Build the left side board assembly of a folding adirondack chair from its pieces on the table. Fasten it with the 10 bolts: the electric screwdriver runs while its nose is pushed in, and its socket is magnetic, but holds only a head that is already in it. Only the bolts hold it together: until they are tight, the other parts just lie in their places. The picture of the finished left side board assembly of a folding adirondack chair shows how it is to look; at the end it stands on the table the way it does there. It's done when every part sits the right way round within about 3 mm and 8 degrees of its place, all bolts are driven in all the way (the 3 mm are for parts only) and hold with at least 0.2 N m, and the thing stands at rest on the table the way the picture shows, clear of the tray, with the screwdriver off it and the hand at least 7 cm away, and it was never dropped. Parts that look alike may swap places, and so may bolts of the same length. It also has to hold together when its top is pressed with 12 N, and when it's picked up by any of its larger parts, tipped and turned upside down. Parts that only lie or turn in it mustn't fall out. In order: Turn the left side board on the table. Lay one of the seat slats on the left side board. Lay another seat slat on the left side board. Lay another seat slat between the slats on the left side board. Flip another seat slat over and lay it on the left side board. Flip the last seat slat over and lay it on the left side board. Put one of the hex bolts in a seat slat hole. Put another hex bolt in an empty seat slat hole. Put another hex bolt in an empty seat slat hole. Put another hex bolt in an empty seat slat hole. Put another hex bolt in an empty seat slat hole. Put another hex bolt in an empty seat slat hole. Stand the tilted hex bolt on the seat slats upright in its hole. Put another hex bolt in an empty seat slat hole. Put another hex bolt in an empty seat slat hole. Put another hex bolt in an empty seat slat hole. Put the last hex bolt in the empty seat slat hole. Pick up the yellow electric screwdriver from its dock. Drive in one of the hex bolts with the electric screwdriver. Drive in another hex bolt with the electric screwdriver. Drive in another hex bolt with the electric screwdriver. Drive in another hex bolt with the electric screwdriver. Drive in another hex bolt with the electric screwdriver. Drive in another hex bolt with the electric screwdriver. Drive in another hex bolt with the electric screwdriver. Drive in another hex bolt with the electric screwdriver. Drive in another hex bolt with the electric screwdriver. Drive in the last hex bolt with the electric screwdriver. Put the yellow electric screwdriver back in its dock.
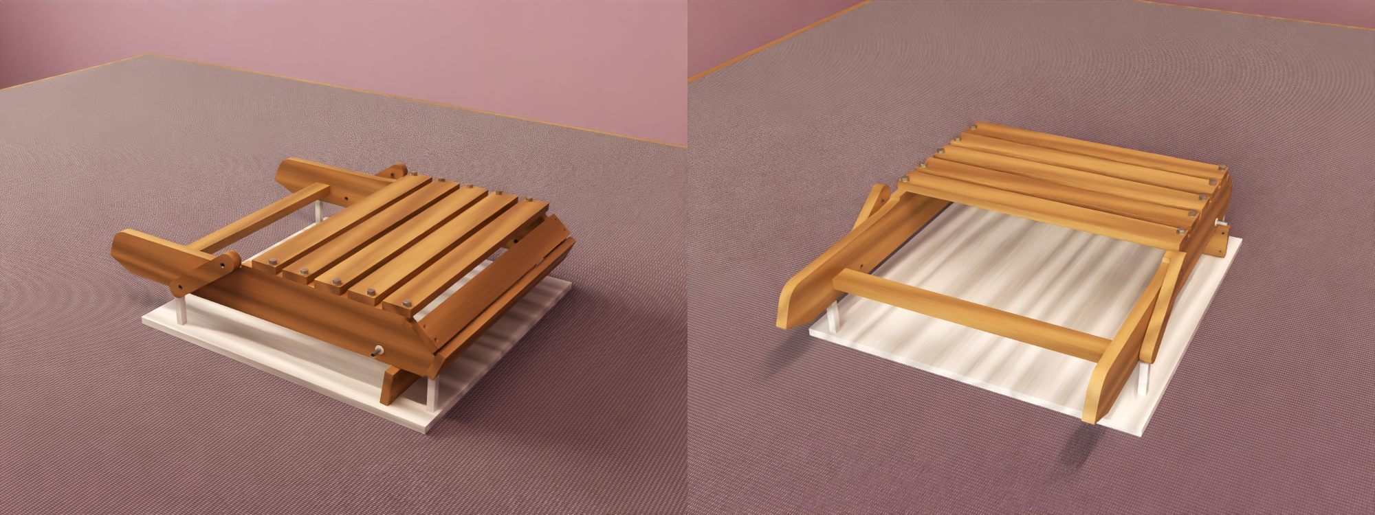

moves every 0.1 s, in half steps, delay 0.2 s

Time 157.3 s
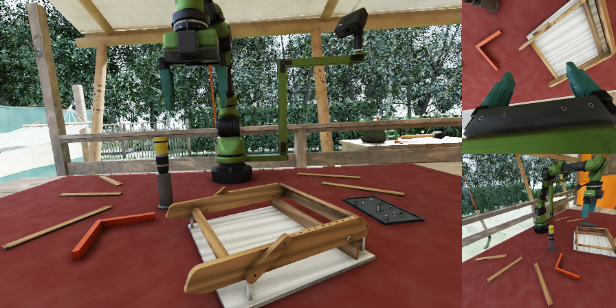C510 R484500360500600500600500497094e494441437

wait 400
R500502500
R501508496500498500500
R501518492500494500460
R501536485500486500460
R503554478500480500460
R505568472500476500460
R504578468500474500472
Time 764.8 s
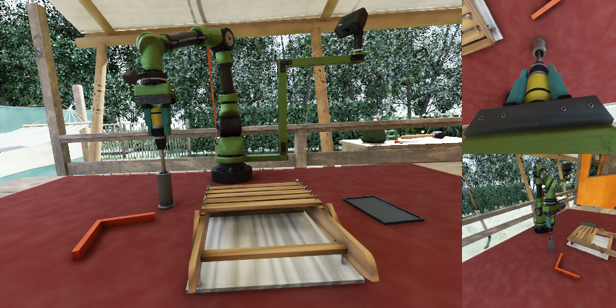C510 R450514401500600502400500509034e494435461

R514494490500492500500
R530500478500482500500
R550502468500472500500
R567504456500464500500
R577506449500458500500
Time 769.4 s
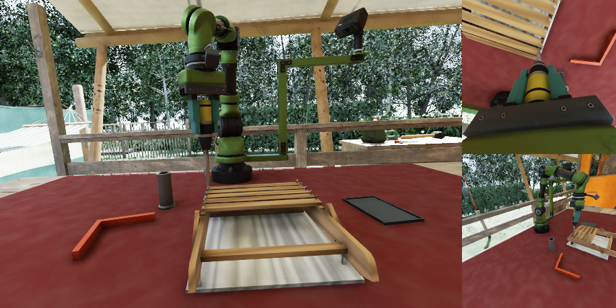C510 R485513377499600502415500447034e500437450

R500502500
R500502500
R500504500
hold
R500506500
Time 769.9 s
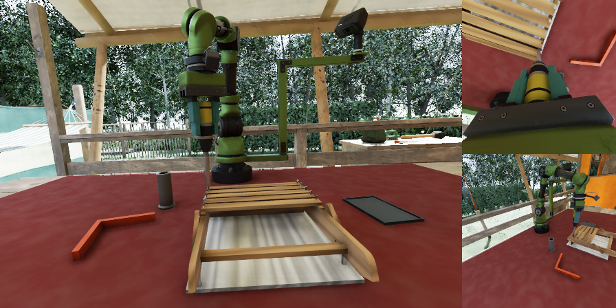C510 R485513377499600502415500447034e500437450

hold
R500506500
hold
R500506500
hold
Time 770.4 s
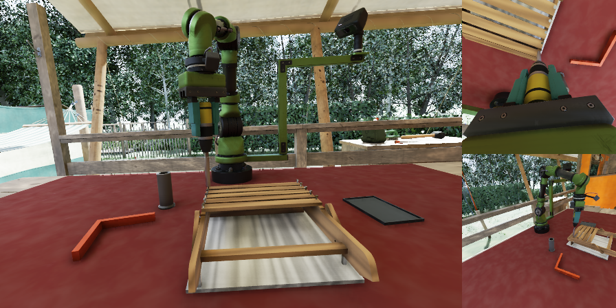C510 R485514377499600502415500447034e500437449

R502506501
R502506501
hold
R500506500
hold
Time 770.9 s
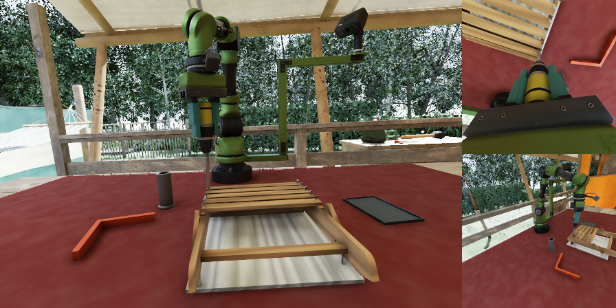C510 R485514377499600502415500447034e500437449

hold
R499506502
hold
R500506500
hold
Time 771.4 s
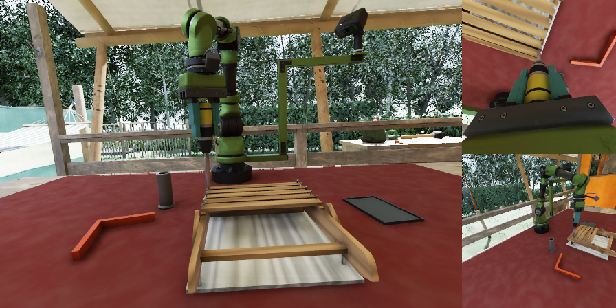C510 R485514377499600502415500447034e500437449

R500508500
R500506500500500500500
R500506500
hold
hold
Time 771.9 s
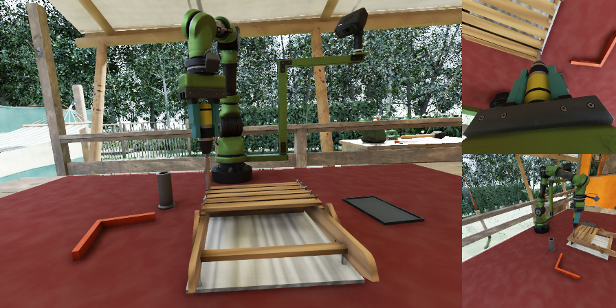C510 R485514377499600502415500447034e501437449

hold
R499508502
hold
hold
R500506500
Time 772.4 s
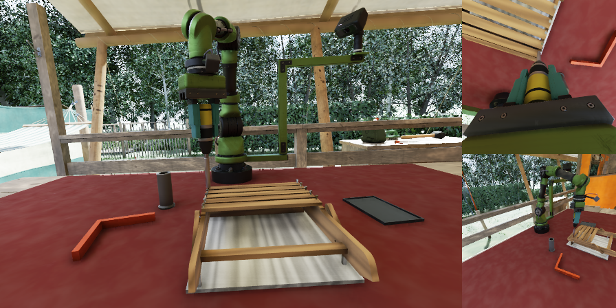C510 R485515377499600502415500447034e500437449

hold
hold
R502508501
hold
hold
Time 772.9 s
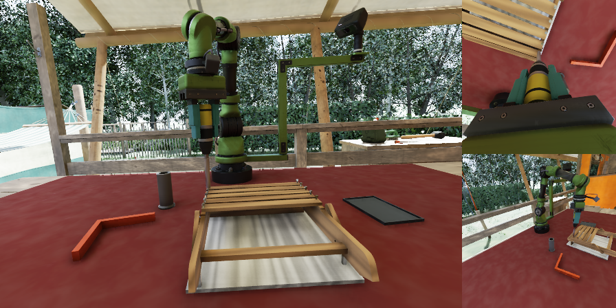C510 R485515377499600502415500447034e501437449

hold
R499508502
hold
hold
hold
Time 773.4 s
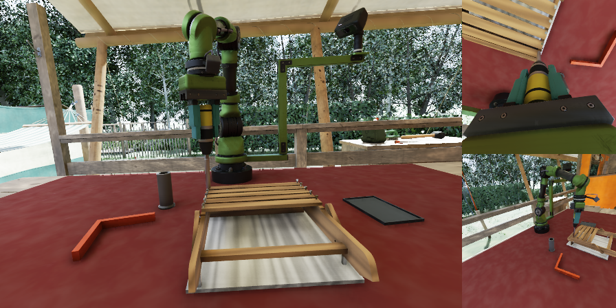C510 R485515377499600502415500447034e501437449

hold
R500508500
hold
hold
hold
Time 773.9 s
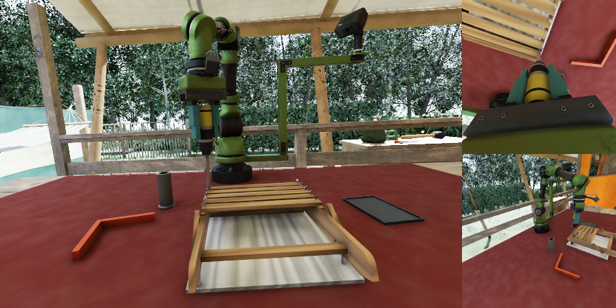C510 R485515377499600502415500447034e501437449

hold
hold
hold
hold
hold
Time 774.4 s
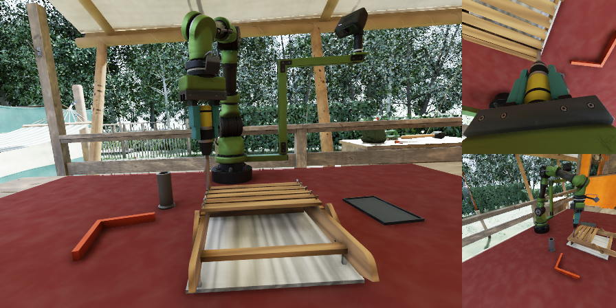C510 R485516377499600502415500447034e501437449

hold
hold
hold
hold
hold
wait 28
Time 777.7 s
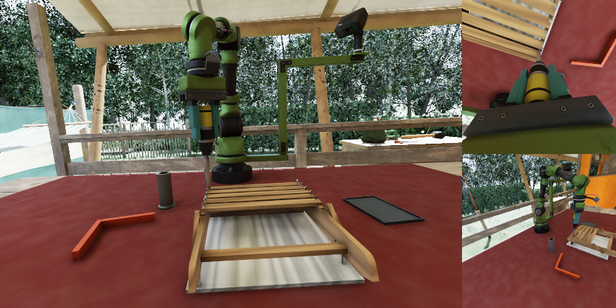C510 R485516377499600502415500447034e501437449

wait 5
R501506503499500502500
R514504509492500512500
R526500517486500525500
R531502521482500530500
R531508523480500529500
R531512523482500530500
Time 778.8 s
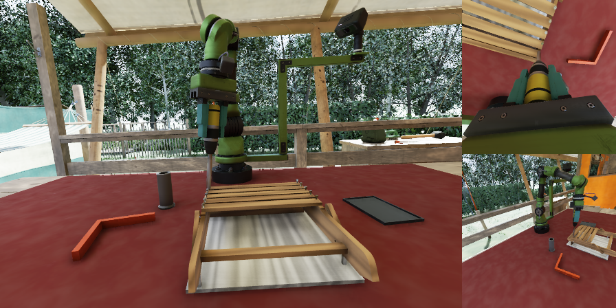C510 R488515378489599497416489447034e500436455

R529512520482500530500
R519504512488500517500
R505494504
R495484496503500497500
R489480490507500492500
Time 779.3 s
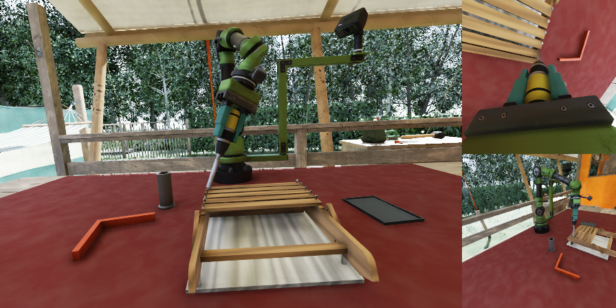C510 R495517383465592481422460452034e498434464

R478480478512500481500
R469482467516500470500
R464486461519500466500
R462490460519500468500
R468494469514498475500
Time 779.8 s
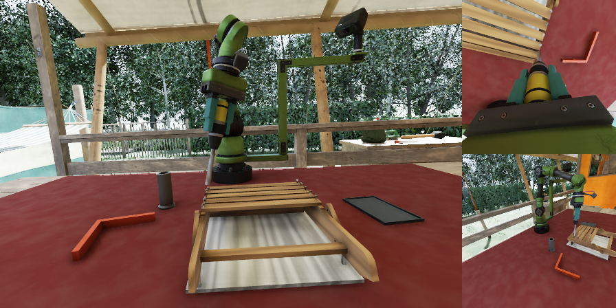C510 R490512378482598491417480449034e499435460

R480498479508498482500
R490500491503500490500
R497498497
hold
hold
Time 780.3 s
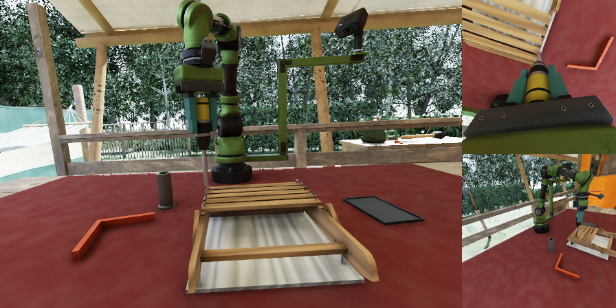C510 R484512372500600501415500447034e501438446

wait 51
R501500498
R502502492
R504504489
R502506492
R501504498
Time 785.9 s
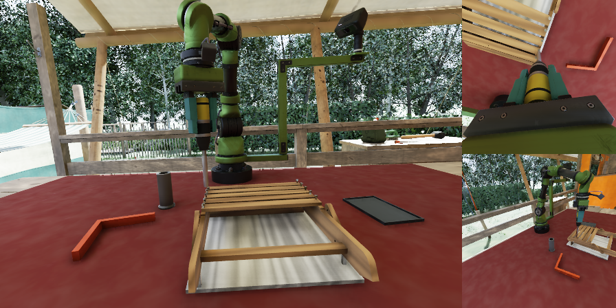C510 R484512371500600501415500447034e501438445

R500504500
hold
R500504500
R500506500
R500508500
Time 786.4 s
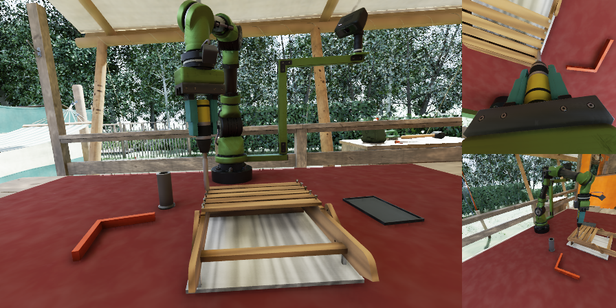C510 R485513370500600501415500447034e502439444

hold
R500508500
hold
R500508500
hold
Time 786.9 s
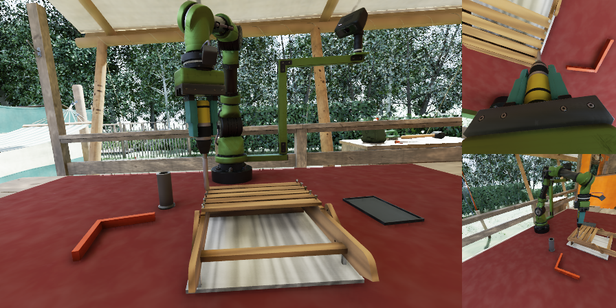C510 R485514370500600501415500447034e502439444

hold
hold
R498506499
hold
hold
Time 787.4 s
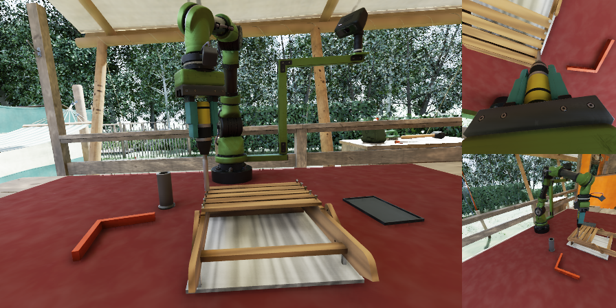C510 R485514370500600501415500447034e502439443

R500506500
hold
hold
hold
R497508501
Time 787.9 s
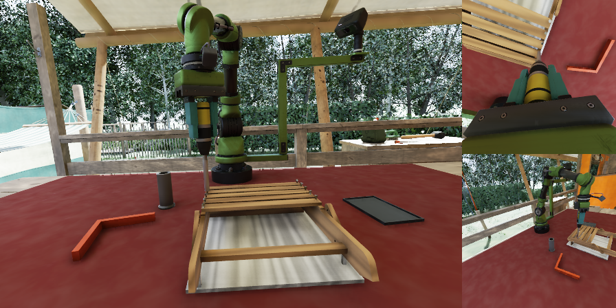C510 R485514370500600501415500447034e502439443

hold
R500506500
R500506500
hold
hold
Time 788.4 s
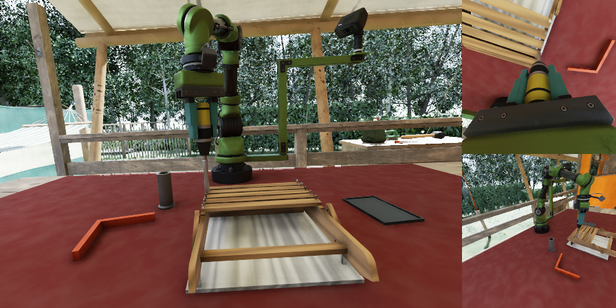C510 R485514370500600501415500447034e502439443

hold
hold
hold
R500508500
hold
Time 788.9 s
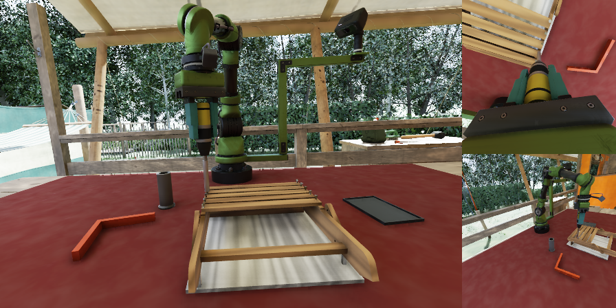C510 R485515370500600501415500447034e502439443

hold
hold
hold
R497508501
hold
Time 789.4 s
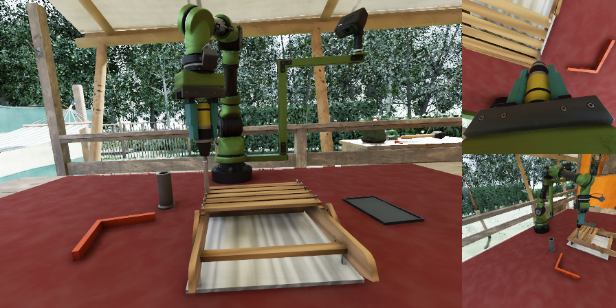C510 R485515370500600501415500447034e502439443

hold
hold
R500508500
hold
hold
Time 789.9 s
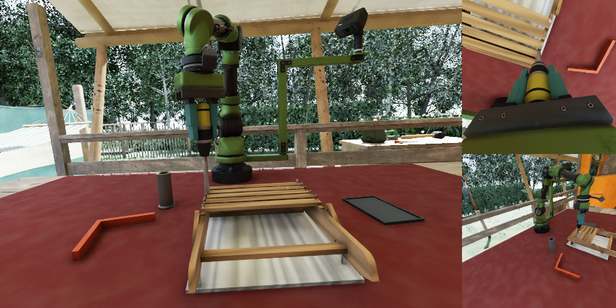C510 R485515370500600501415500447034e502439443

hold
hold
R498508499
hold
hold
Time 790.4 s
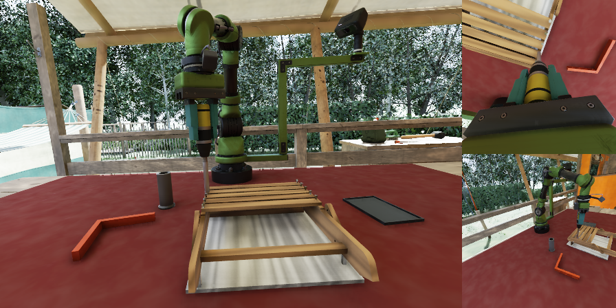C510 R485515370500600501415500447034e502439443

R500508500
hold
R500506500500500500500
hold
hold
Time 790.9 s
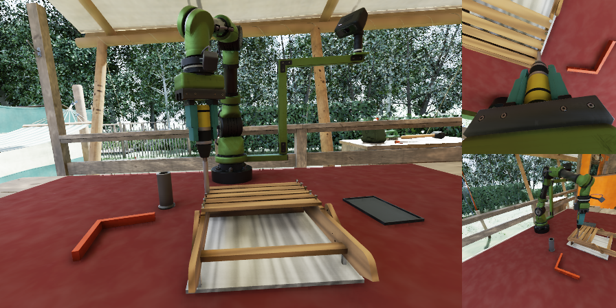C510 R485516370500600501415500447034e502439443

R499508502
hold
hold
hold
hold
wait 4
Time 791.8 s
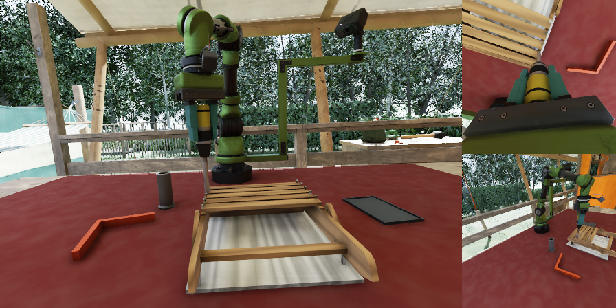C510 R484516370500600501415501447034e502439443

hold
hold
hold
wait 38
R501506503499500504500
R514502509493500515500
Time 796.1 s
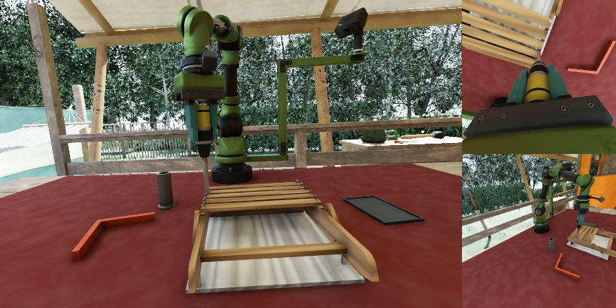C510 R484516370500600501415501447034e502439443

R526498517485500527500
R531502521481500532500
R531508523482500530500
R529510522482500530500
R527512519482500530500
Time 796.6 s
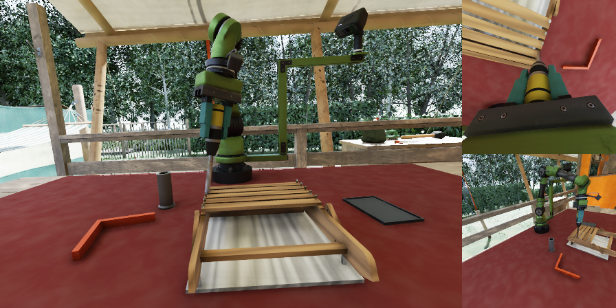C510 R490515373481598489417478448034e502436452

R517504512490500518500
R505492504
R495484496503502497500
R489482488506500489500
R478482478513500479500
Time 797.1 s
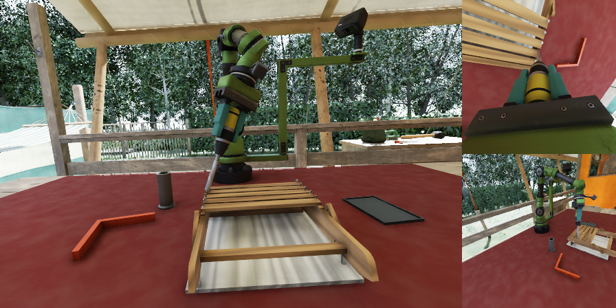C510 R495516376466592480422460451034e501435459

R469480467517500472500
R463484459521500469500
R463492459521500469500
R471498467515498473500
R480498479508498482500
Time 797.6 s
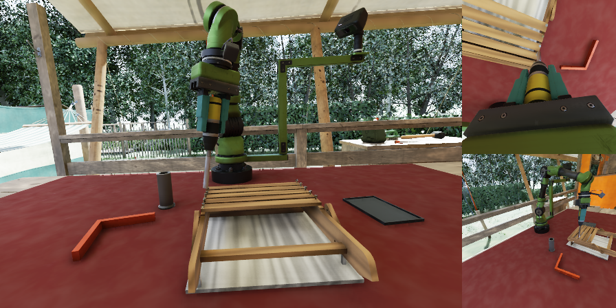C510 R488512369488599495415488448034e503437449

R490496491
hold
hold
hold
hold
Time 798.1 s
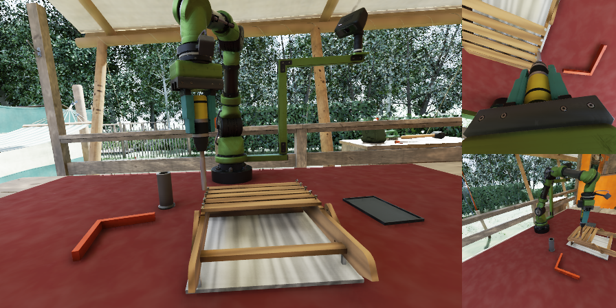C510 R484511365500600500415500447034e503441439

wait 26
R501500496
R503502490
R506504487
R504504493
R501504496
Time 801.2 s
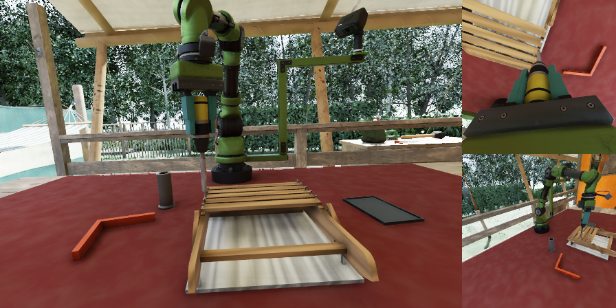C510 R484512363500600500415500447034e503441438

R500504500
R500504500
R500504500
R500506500
hold
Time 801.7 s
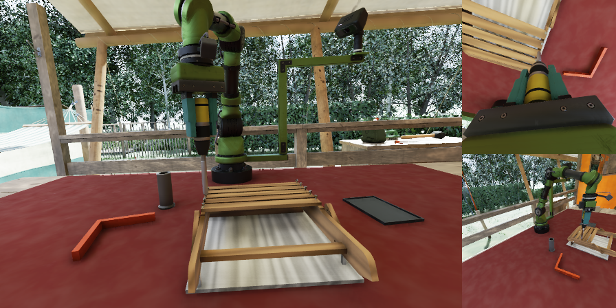C510 R485513363500600500415500447034e503442437

R498508499
hold
R500508500500500500500
hold
R502508501
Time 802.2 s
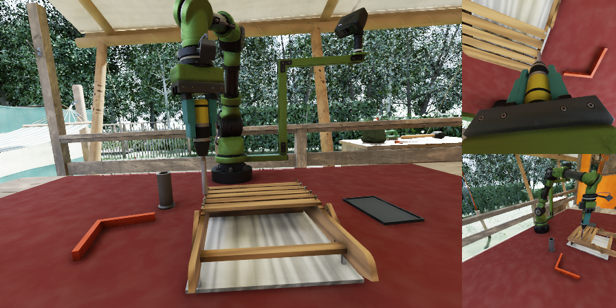C510 R485513363500600500415500447034e503442437

hold
R500508500
hold
R500506500
hold
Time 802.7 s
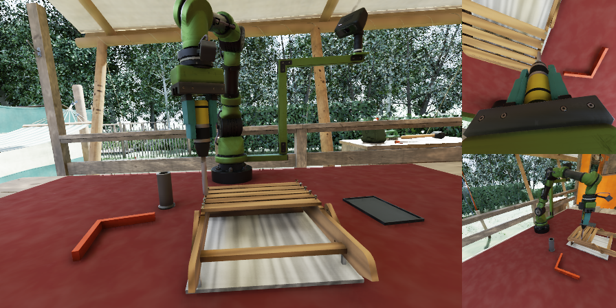C510 R485514363500600501415500447034e503442437

hold
R500508500
hold
hold
hold
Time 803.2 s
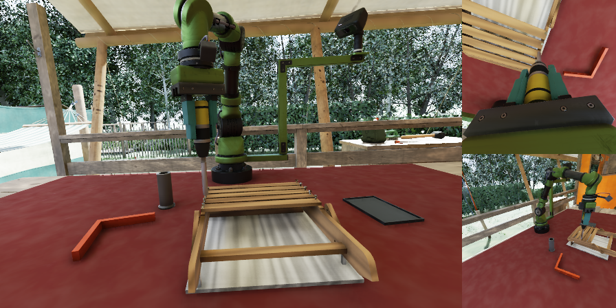C510 R485514363500600501415500447034e503442437

hold
R500508500
hold
hold
hold
